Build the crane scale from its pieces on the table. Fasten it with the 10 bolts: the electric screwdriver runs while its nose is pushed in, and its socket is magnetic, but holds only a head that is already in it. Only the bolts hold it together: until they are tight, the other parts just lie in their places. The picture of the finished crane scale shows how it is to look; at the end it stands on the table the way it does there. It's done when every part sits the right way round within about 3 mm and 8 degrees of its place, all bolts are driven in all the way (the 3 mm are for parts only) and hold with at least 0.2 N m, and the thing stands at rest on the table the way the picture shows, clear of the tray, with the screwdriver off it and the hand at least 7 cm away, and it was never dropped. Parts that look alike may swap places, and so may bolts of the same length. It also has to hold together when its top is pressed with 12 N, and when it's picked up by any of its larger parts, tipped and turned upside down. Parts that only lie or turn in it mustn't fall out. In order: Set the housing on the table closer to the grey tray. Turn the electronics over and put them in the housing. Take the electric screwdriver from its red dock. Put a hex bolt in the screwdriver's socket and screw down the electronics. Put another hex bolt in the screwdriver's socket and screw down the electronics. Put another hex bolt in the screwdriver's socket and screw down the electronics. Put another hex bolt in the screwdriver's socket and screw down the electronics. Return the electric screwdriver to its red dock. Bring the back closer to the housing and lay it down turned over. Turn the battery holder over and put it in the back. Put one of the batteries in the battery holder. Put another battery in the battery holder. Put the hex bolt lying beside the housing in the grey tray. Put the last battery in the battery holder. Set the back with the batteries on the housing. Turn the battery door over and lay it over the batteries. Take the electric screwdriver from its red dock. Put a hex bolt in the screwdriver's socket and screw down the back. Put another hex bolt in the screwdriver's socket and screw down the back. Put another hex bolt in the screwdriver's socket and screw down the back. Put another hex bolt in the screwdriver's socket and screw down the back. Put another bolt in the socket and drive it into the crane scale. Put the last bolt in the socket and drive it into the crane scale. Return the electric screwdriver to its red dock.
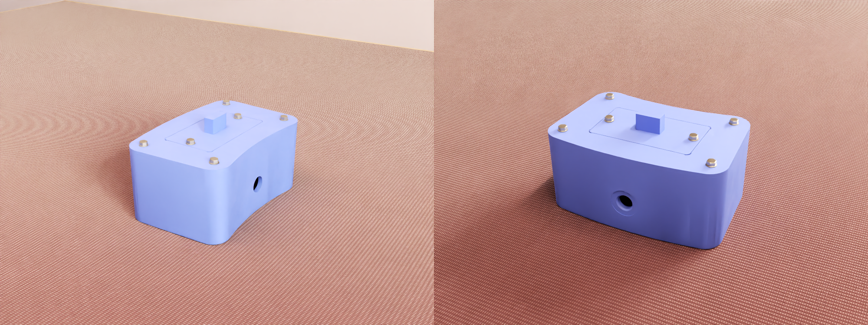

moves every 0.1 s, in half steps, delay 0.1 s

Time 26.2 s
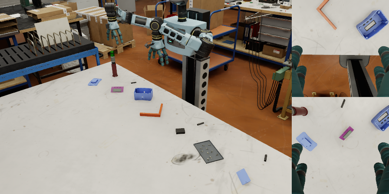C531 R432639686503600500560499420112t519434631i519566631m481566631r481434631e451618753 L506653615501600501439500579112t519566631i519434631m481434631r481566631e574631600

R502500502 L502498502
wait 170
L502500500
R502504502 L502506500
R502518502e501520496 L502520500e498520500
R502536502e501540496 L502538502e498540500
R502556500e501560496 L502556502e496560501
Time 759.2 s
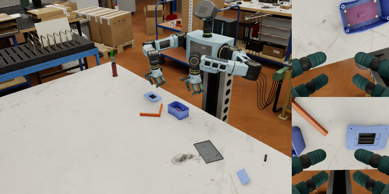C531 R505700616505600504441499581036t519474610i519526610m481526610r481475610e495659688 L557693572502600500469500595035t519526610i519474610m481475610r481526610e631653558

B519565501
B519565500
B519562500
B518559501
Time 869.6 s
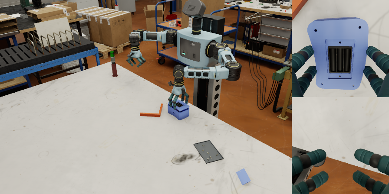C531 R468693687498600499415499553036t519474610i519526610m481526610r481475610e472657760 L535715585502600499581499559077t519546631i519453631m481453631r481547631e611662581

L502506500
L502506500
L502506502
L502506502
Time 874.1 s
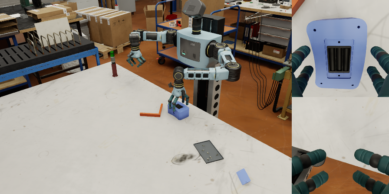C531 R468693687498600499415499553036t519474610i519526610m481526610r481475610e472657760 L535718585502600499581499559092t518554631i519446631m481446631r481554631e611663581

L500468500500500502500t500488500i500513500r500488500
L500474502t500488500i500512500m500511500r500488500
Lt500488500i500512500m500511500r500488500
L500496502t500494500i500506500m500512500r500489500
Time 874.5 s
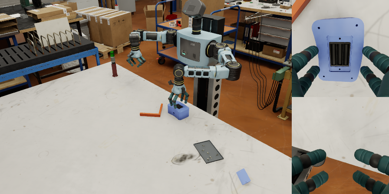C531 R468693687498600499415499553036t519474610i519526610m481526610r481475610e472657760 L535714585501600499581500559066t519541631i519459631m481457631r481542631e612662581

L500504500t500495500i500505500m500505500r500495500
L500506500t500497500i500504500m500505500r500496500
Lt500496499i500506499m500505499r500495499
Lt500490498i500515497m500515497r500485497
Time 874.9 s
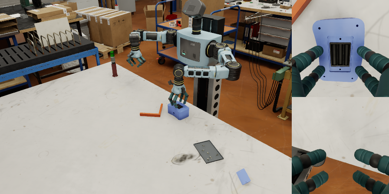C531 R468693687498600499415499553036t519474610i519526610m481526610r481475610e472657760 L535714585501600499581500559049t519532631i519467631m481467631r481533631e611662581

Lt500484496i500524494m500524494r500476494
Lt500502501i500498501m500498501r500503501
hold
hold
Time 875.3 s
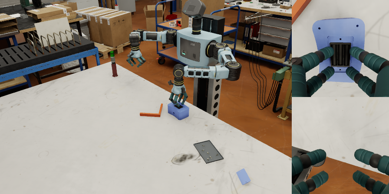C531 R468693687498600499415499553036t519474610i519526610m481526610r481475610e472657760 L535714585501600498581500559029t519525630i519479629m481479629r481521629e611662581

L502502502i500493501
Lm500497500
L502506502
L502508502
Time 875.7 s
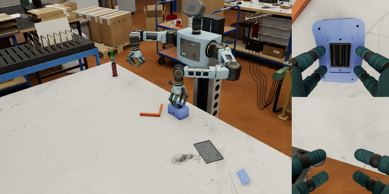C531 R468693687498600499415499553036t519474610i519526610m481526610r481475610e472657760 L535714585501600498581500559045t519531631i519470631m481469631r481531631e611662581

L502508500
L502508500
L502506500
L504506501
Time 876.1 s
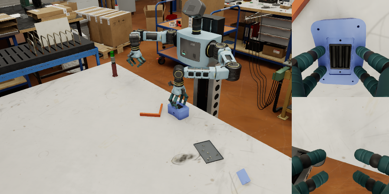C531 R468693687498600499415499553036t519474610i519526610m481526610r481475610e472657760 L535716585501600498581500559046t519531631i519469631m481469631r481531631e611662581

hold
L502498500
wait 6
L502500502
L502502502
L502502500
hold
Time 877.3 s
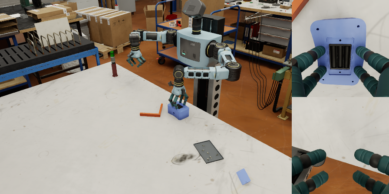C531 R469693687498600499415499553036t519474610i519526610m481526610r481475610e472657760 L535716585501600498581500559046t519531631i519469631m481469631r481531631e611662581

L502502498500498500500
L504502499500496500500
L504502501
L504502503
L501502504500502500500
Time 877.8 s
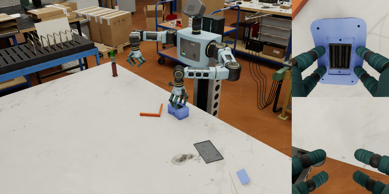C531 R468693687498600499415499553036t519474610i519526610m481526610r481475610e472657760 L535716585501600499580500560046t519531631i519469631m481469631r481531631e612662581

L501500504500504500500
L499500504500506500500r500501500
L497502504
L498502502
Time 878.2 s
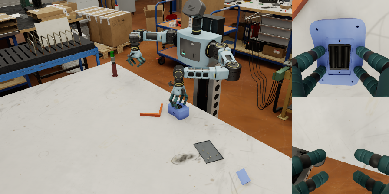C531 R469693687498600499415499553036t519474610i519526610m481526610r481475610e472657760 L535716585501600499581500558045t519531631i519469631m481469631r481531631e611663581

L498500500
L501500496
L501502496500496500500
L505502497
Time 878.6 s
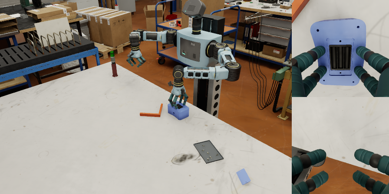C531 R468693687498600499415499553036t519474610i519526610m481526610r481475610e472657760 L534716585501600499582500558046t518531631i519469631m481469631r481531631e611663581

L506500499500494500500
hold
L507502503
L505502505500502500500
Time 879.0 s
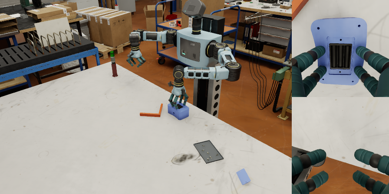C531 R468693687498600499415499553036t519474610i519526610m481526610r481475610e472657760 L535716585501600499580500560046t519531631i519469631m481469631r481531631e611663581

L503502507500504500500
L499500506500506500500
L497500506
L495502503
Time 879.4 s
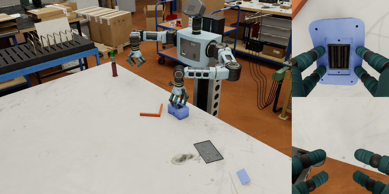C531 R469693687498600499415499553036t519474610i519526610m481526610r481475610e472657760 L535716585501600499581500558045t519531631i519469631m481469631r481531631e612663581

L496502499
L496500497500498500500
L499500494500496500500
L501500494500494500500
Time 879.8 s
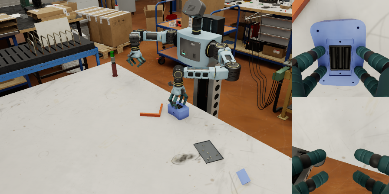C531 R469693687498600499415499553036t519474610i519526610m481526610r481475610e472657760 L534716585501600499581500558046t518532631i519469631m481469631r481531631e611663581

L505502495
L509502498t500499500
L510500502500500500500
L506500503500502500500
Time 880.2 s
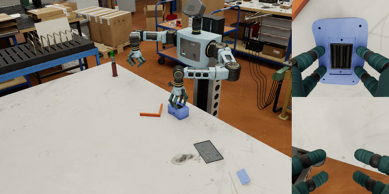C531 R468693687498600499415499553036t519474610i519526610m481526610r481475610e472657760 L535716584501600499580500560046t519531631i519469631m481469631r481531631e611663581

L501502504
L499502504500502500500
hold
Lt500501500
